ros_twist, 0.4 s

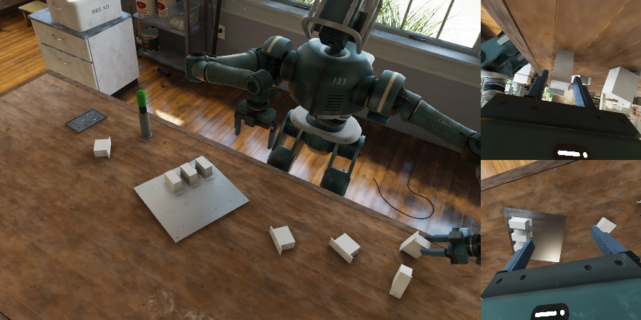R 406 -97 273, 0 0 -100, 0 100 0, 110. L 329 514 62, 0 -79 -61, 100 0 0, 48. Base. Camera 1294 326 1091, -65 -34 -68, -51 86 5

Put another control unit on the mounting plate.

right_twist: {linear: {x: 0.000, y: 0.000, z: 0.000}, angular: {x: 0.00, y: 0.00, z: 0.00}}
right_gripper: {position: 0.110}
left_twist: {linear: {x: 0.000, y: 0.000, z: 0.000}, angular: {x: 0.00, y: 0.00, z: 0.00}}
left_gripper: {position: 0.008}
cmd_vel: {linear: {x: 0.000, y: 0.000}, angular: {z: 0.000}}
